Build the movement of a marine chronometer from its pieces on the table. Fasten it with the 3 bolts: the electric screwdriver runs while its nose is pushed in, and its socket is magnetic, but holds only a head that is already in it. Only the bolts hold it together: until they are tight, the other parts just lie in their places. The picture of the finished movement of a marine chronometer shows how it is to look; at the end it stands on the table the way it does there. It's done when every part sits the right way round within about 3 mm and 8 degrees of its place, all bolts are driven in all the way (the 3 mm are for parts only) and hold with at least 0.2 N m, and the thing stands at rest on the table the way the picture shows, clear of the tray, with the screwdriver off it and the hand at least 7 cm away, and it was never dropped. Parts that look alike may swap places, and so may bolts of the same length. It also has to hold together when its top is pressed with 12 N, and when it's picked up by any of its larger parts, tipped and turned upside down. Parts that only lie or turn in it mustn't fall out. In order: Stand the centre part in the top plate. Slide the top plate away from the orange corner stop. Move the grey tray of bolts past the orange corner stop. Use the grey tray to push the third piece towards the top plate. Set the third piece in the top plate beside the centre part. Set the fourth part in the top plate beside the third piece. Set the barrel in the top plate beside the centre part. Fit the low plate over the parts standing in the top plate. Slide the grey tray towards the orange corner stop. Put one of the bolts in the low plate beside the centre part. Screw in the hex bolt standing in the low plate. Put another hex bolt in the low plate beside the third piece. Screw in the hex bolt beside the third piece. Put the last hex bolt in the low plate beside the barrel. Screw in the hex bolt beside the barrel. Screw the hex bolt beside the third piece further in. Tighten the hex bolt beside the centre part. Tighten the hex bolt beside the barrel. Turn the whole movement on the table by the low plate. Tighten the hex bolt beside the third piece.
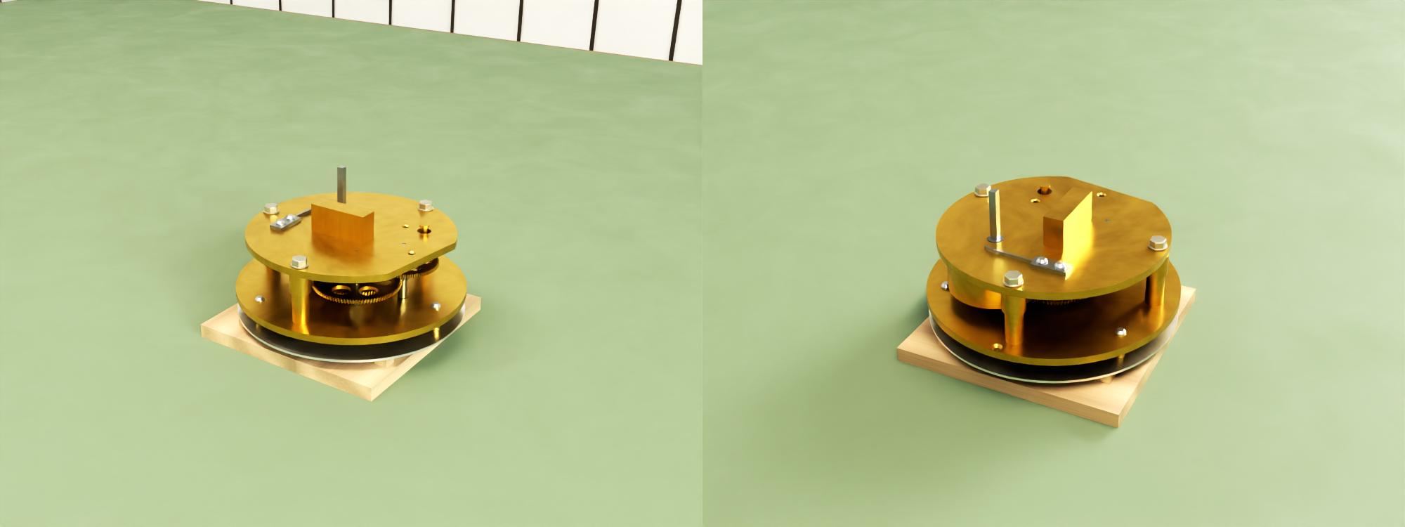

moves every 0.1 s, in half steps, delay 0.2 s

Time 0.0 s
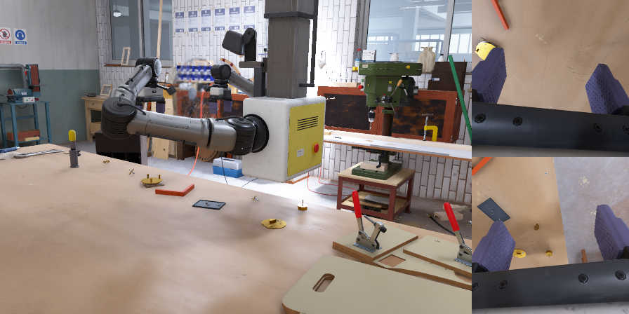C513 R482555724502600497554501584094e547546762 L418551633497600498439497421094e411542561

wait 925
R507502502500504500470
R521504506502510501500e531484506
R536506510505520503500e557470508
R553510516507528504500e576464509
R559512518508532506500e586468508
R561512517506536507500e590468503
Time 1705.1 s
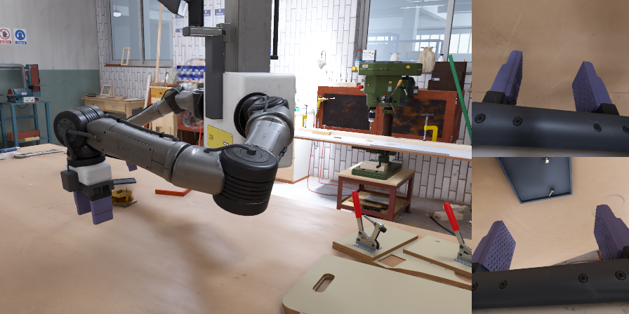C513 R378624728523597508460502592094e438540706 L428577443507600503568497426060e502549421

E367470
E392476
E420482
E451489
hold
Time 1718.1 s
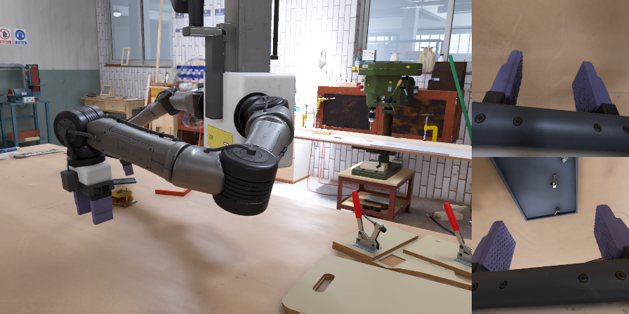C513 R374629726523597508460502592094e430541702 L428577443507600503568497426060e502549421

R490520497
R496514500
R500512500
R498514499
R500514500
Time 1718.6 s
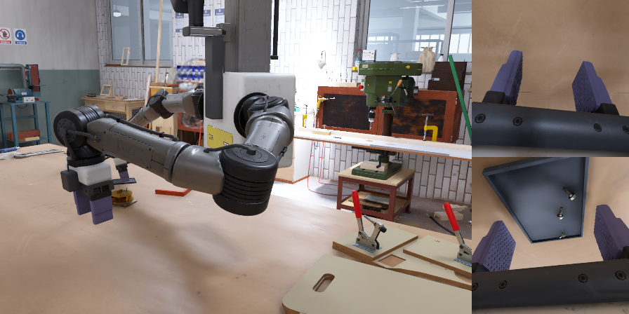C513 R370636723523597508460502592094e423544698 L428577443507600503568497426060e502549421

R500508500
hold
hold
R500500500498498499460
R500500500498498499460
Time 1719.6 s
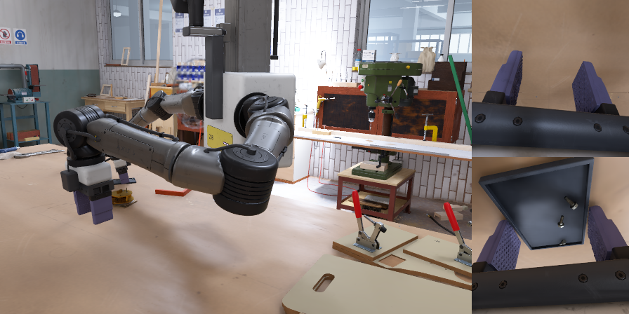C513 R370639723523597508459502591078e422545697 L428577443507600503568497426060e502549421

R500500500500500500490
R500500500500500500490
hold
hold
hold
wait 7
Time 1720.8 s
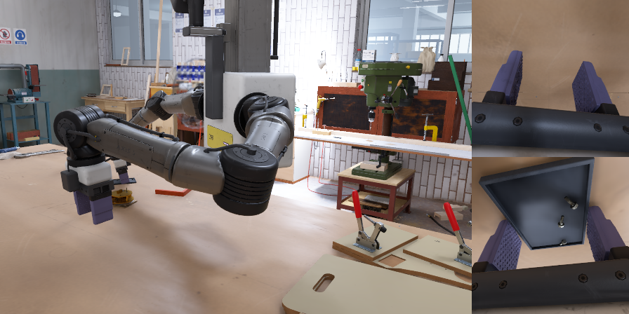C513 R370639723523597508459503591078e422545697 L428577443507600503568497426060e502549421

hold
hold
hold
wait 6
R506500501
R516500500500500504500
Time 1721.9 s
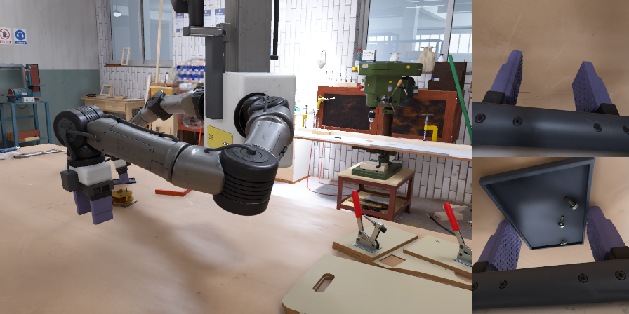C513 R370639723523597508459503591078e421545697 L428577443507600503568497426060e502549421

R526500499500500504500
R533502498499500506500
R538502498498500508500
R546502496496502507500
R558502496
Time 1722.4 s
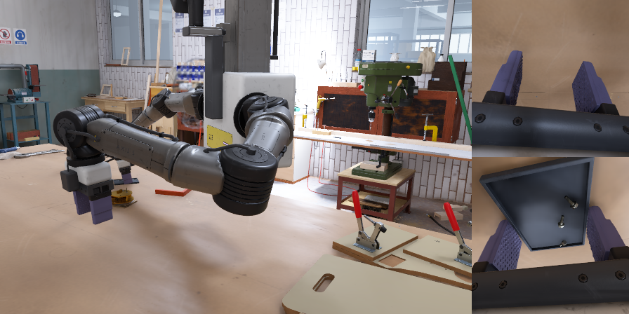C513 R374639723519598507459502591078e427543700 L428577443507600503568497427060e502549421

R563502494499502502500
R566502493
R567502494
R566500496
R568500497
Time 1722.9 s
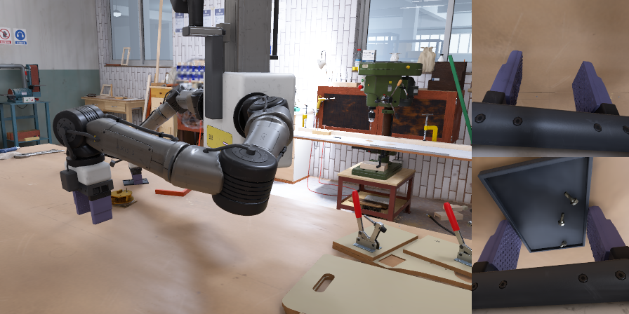C513 R387639721516599505460501592078e440540707 L428577443507600503568497426060e502549421

R568500497
R566500496
R566498496
R564498497
R557500497
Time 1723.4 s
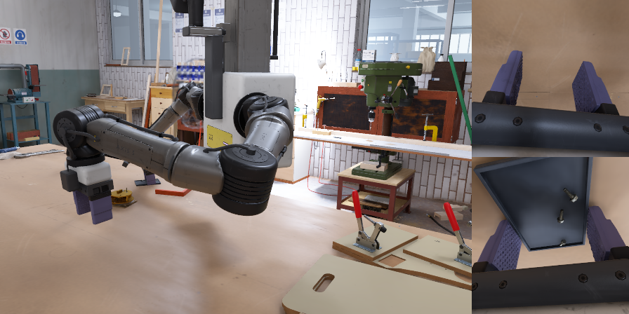C513 R402639720515599506460501592078e453536711 L428577443507600503568497426060e502549421

R552500497
R549500498
R540500497
R534500496
R527500497498500499514e521498503
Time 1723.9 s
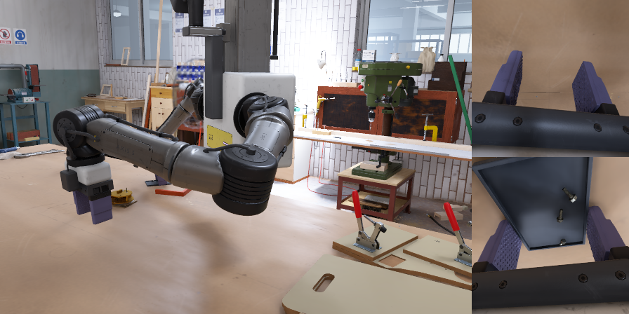C513 R415639719516599506460501592078e462532713 L428577443507600503568497426060e502549421

R520500497498500499512
hold
hold
R498498499500500500500
hold
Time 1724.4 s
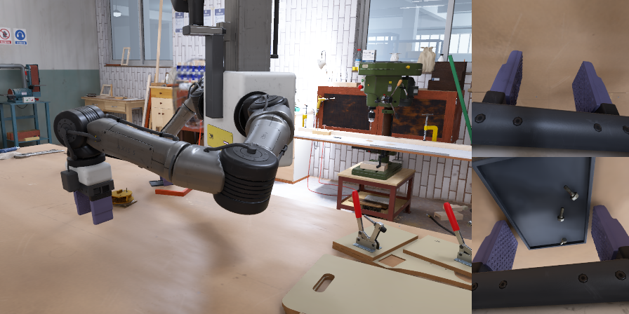C513 R420639719516599505460502592088e466531713 L428577443507600503568497426060e502549421

hold
R500492500
R502480501500500500503
R503474502
R508472502
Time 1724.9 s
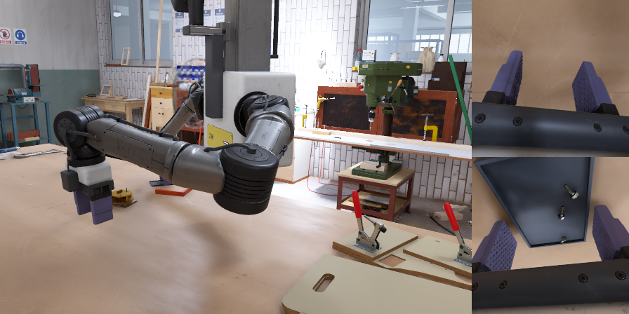C513 R420638719516599505460502592090e466530713 L428577443507600503568497426060e502549421

R517470507
R528466511
R536464513
R536464513
R534468512e546482496
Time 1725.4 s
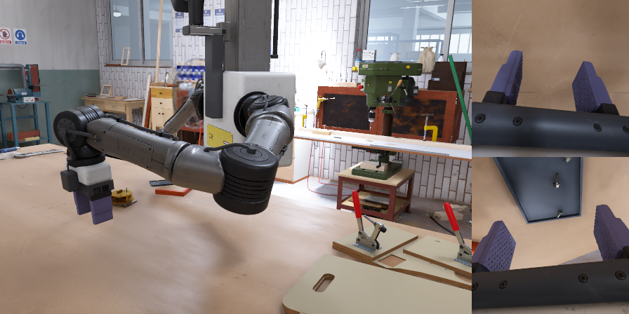C513 R424629721516599505460502592093e474526713 L428577443507600503568497426060e502549421

R529472509
R518484505
R508494502
hold
hold
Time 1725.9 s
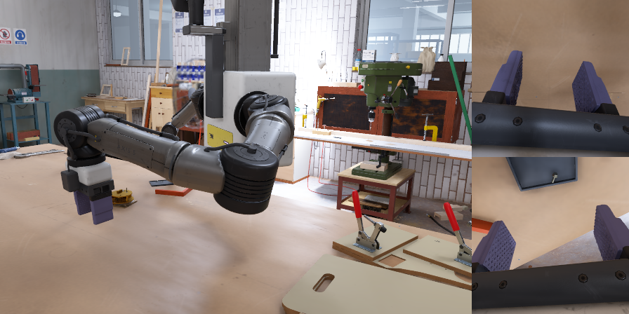C513 R431623723516599505460502592093e484521712 L428577443507600503568497426060e502549421

hold
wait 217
R494498490500498500460
R482492474500498500460
R468484455499496502460
R455478436499496502460
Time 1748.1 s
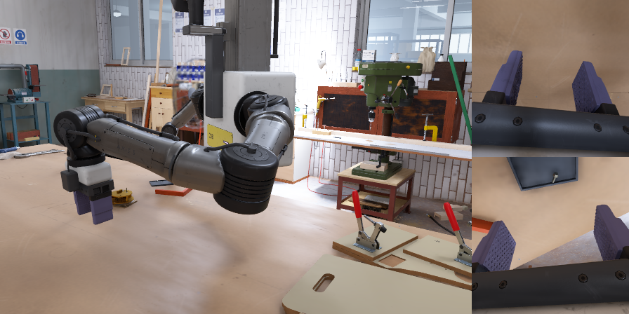C513 R431622722516599505459502591093e484521712 L428577443507600503568497426060e502549421

R449476423499494502460e477504501
R444478416497494501463
R442482415496494503500
R440484414498492503500
R440488411498492503500
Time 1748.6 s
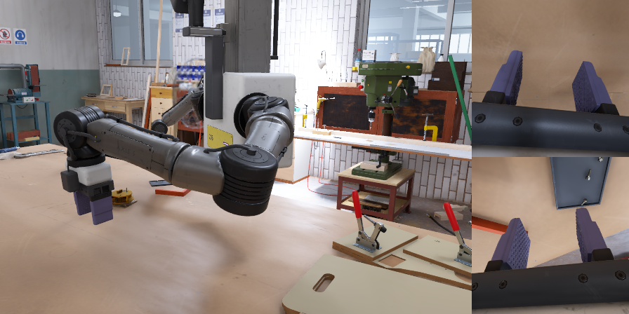C513 R421618708515599505456502590055e478521713 L428577443507600503568497426060e502550421

R441492410497494501500e440528501
R441494410497494501500
R441494412498492503500
R442494415498492503500
R442494415498494503500
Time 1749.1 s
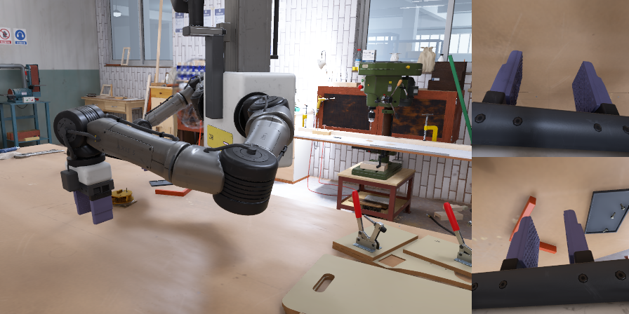C513 R404614682513599504450503586032e463526713 L428577443507600503568497426060e502549421

R441494412499494502500
R444494411499492502500
R443494413498492503500
R441496412498494503500
R439494413498494503500
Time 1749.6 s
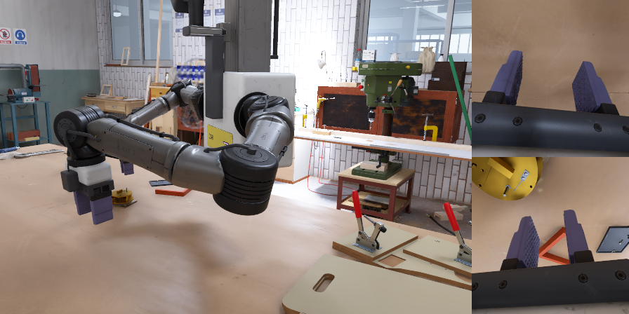C513 R389612659510599504444502583032e443534708 L428577443507600503568497426060e502549421

R439492416499492502500
R438492415499492502500
R439496413498494503500
R440498411498494503500e424518439
R442502410498492503500
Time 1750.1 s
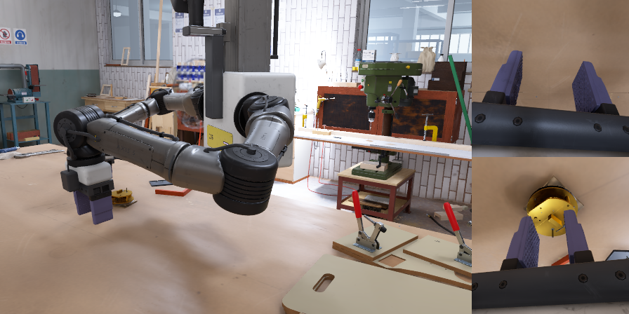C513 R374611638508600503439502579032e421542697 L428577443507600503568497426060e502549421

R441502412498492503500
R442510415499494502500
R442514415499494502500
R443514413498494503500
R450512422498494503500
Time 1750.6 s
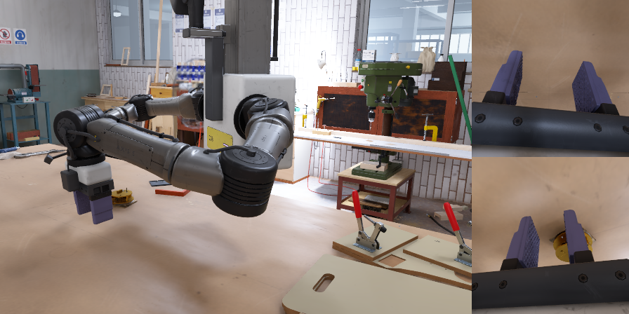C513 R357611613505600502434502575032e402547679 L428577443507600503568497426060e502550421

R460510441499494502500
R475508463
hold
R498500499501500503500
hold
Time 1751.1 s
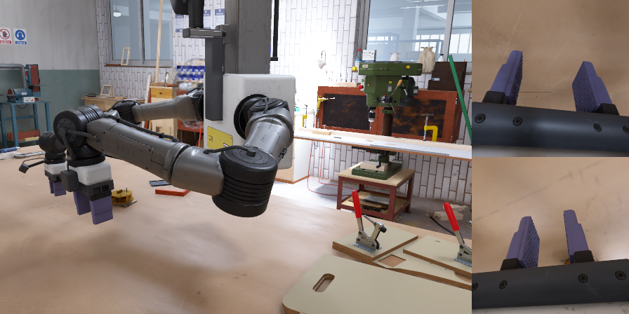C513 R345614595504600502430502572032e392552661 L428577443507600503568497426060e502550421

R500500500
hold
hold
hold
hold
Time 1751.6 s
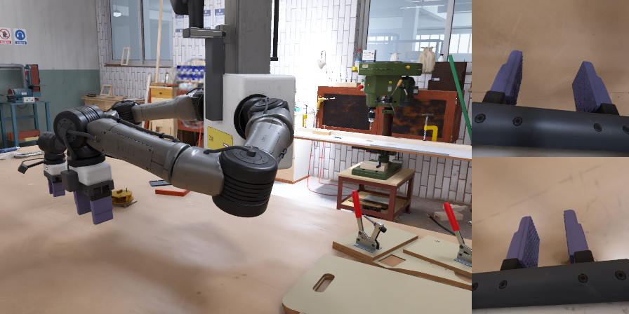C513 R345614594503600502430501572032e392552661 L428577443507600503568497426060e502550421

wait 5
B499499497
B495497488
B489494475
B483491461
B478487449
B475484439
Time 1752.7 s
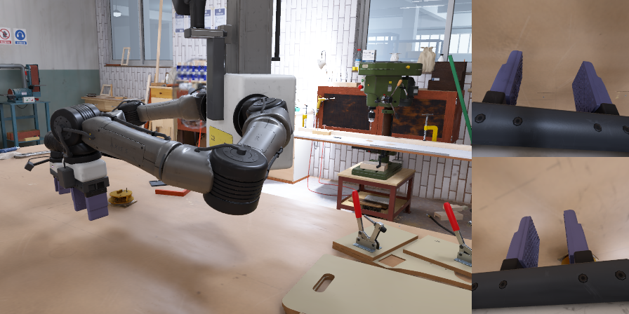C513 R347614601503600502433501574032e396552667 L425577447507600502565497424060e498550424

B472480432
B471477426
B471474423
B472473423
B474473425
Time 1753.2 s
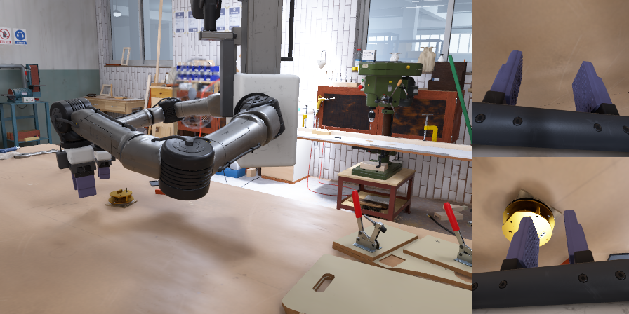C513 R372614657503600501454500589032e431552703 L408577488508600501544497410060e475550443

B478473429
B482474436
B486478446
B489482457
B493487470
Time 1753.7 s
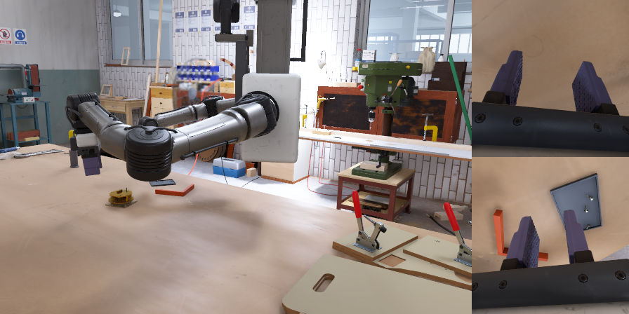C513 R406614708503600500478500598032e477552738 L397577535508600499519497402060e450550475

B497493483
hold
hold
hold
hold
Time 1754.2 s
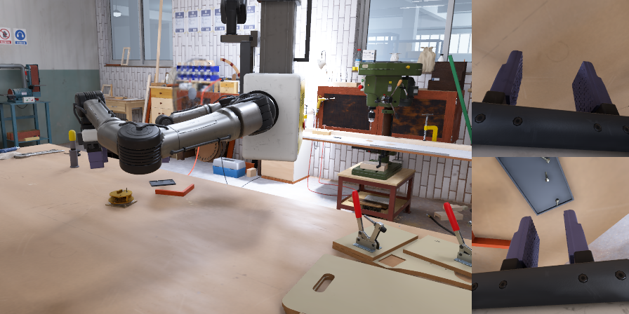C513 R418614721503600500486501599032e495552748 L396577550508600498511497401060e442550489

hold
hold
hold
hold
hold
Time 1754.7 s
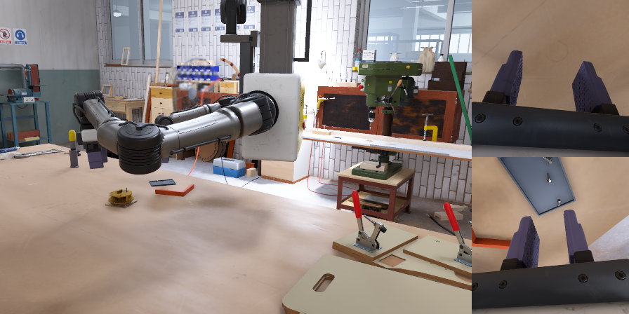C513 R418614721504600500486501599032e495552747 L396577549508600498511497401060e443550489

hold
hold
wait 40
R500510500
R500524500
R500544500
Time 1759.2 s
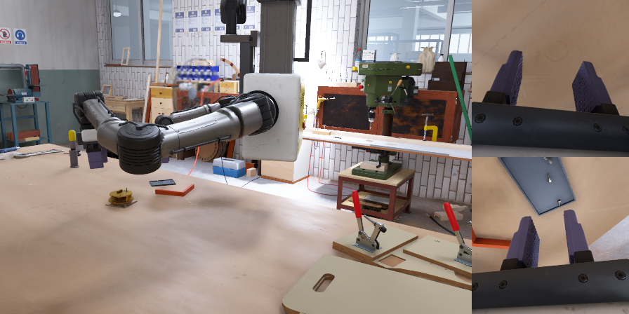C513 R418614721504600500486501599032e495552747 L396577549508600498511497401060e443550489

R498558500
R498556500
R498544500
R500526500
hold
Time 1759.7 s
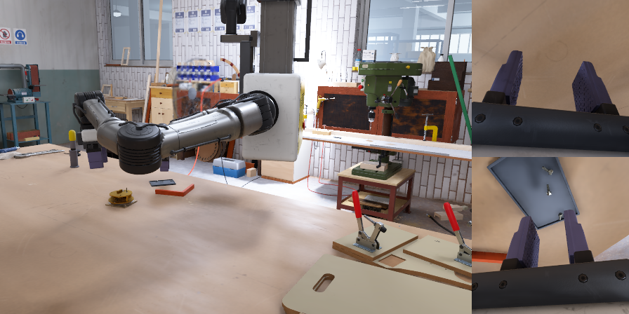C513 R417625721504600500486501599032e493557745 L396577549508600498511497401060e443550489

R500500500
hold
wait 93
R500502500500500498495
R500504500499500494500
R502506500500500486500
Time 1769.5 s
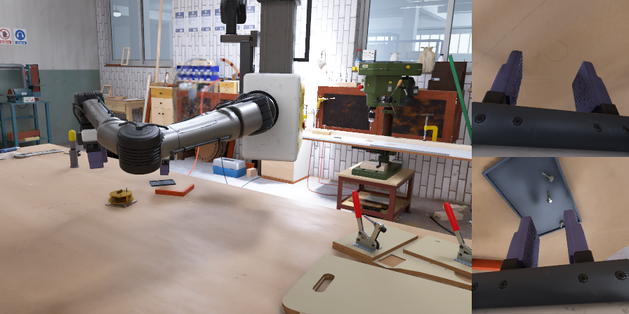C513 R417629721504600500486501599032e493558745 L396577549508600498511497401060e443550489

R502508500501500478500
R502510502501500474495
R504510502501500474500
R504510500501500478495
R502512500502500484500
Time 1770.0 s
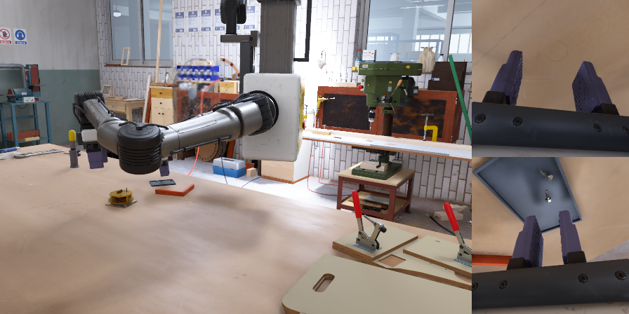C513 R418631721518598500486502599022e487560741 L396577549508600498511497401060e443550489

R502514500501500490500
R502516500
R502516500
R500510500
R500504500500500500503
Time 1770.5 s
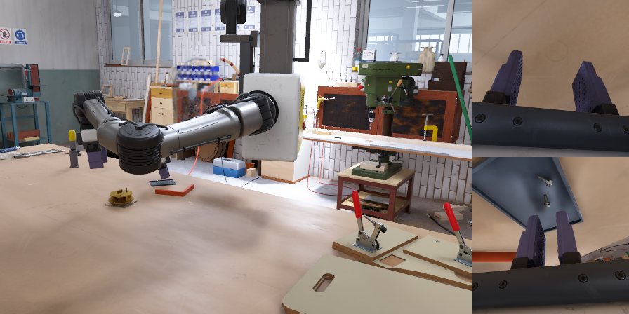C513 R418634721531595501487504599017e482562737 L396577549508600498511497401060e443550489

hold
hold
hold
R500500500500500500495
hold
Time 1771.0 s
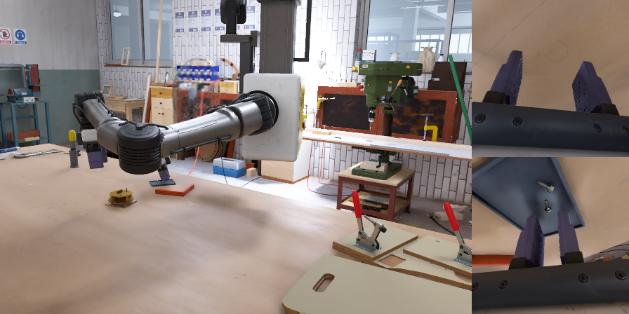C513 R419635721531595501487504599020e482563736 L396577549508600498511497401060e443550489

hold
R500500500500500500505
R500500500502500500514
hold
hold
R500498500498500500495
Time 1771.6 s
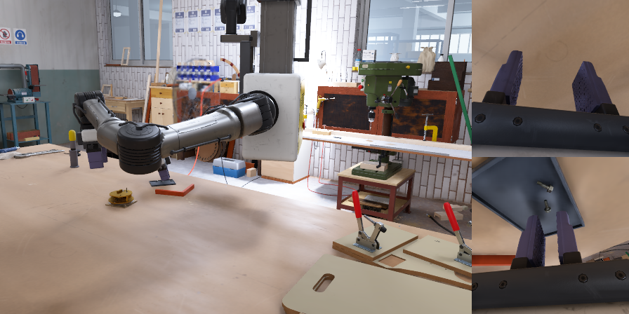C513 R419636721531595501487503599018e482563736 L396577549508600498511497401060e443550489

R500498500498500500495
R500500502
hold
hold
R500500500500500500495
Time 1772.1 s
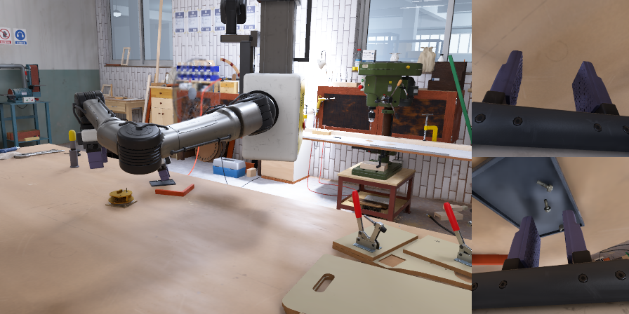C513 R418635721531595501487504599030e482562736 L396577549508600498511497401060e443550489

R500500500502500500495
Re498492500
hold
R500500500500500500496
R500500500
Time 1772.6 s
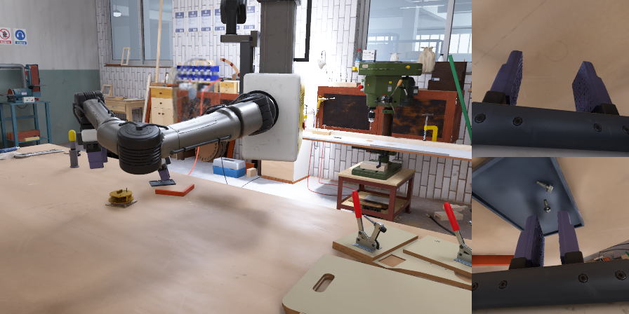C513 R419635721531595501487503599020e482562736 L396577549508600498511497401060e443550489

hold
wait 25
R500500500500500500497
R500502500500500500507
R500504500
R500506500
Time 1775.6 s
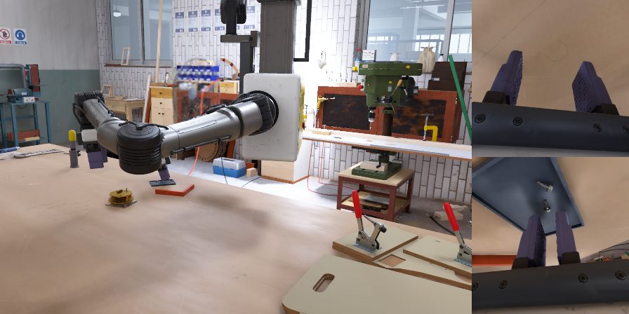C513 R419635721531595501487503599016e482562736 L396577549508600498511497401060e443550489

R500508500
R500508500
R500506500
R500506500
R500506500
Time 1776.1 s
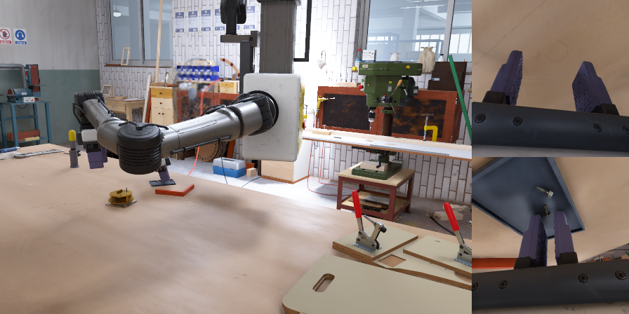C513 R419637721531595501487503599013e481562736 L396577549508600498511497401060e443550489

hold
hold
R500500500500500500488
hold
hold
hold
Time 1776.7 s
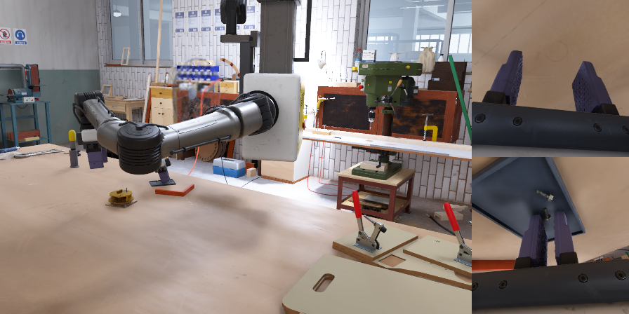C513 R418638721531595501487503599013e481563736 L396577549508600498511497401060e443550489

hold
R500496498
R502492498
R501490494
R503492490
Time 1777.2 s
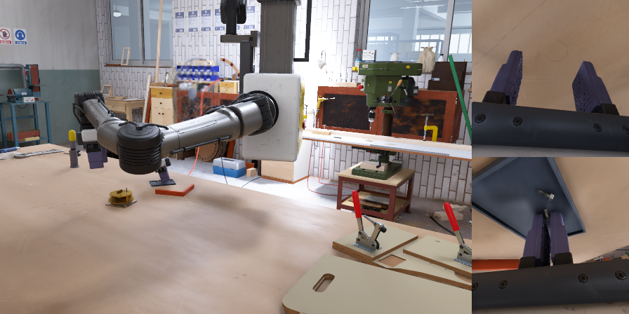C513 R419637721531595501487503599006e481563736 L396577549508600498511497401060e443550489

R504496485
R506498483
R506500483
R505504487
R503506492
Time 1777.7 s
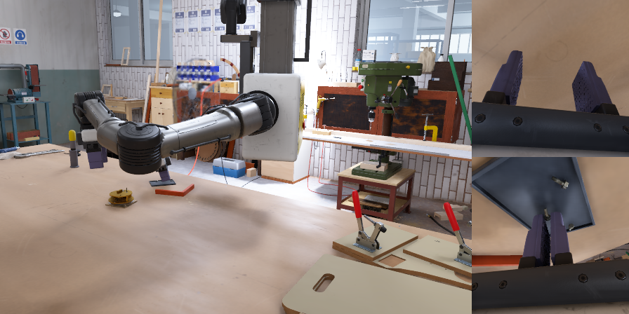C513 R420636718531595501487503599006e482562736 L396577549508600498511497401060e443550489

R502508496
R500508498
R500506498500500500514
R500504498500500500506
hold
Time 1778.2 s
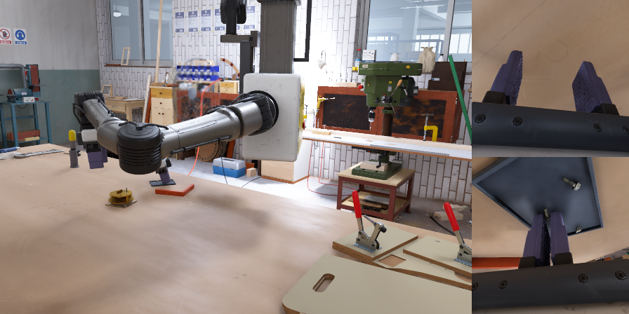C513 R420638716531595501487503599006e482563736 L396577549508600498511497401060e443550489

hold
hold
R502500498
hold
R500492500
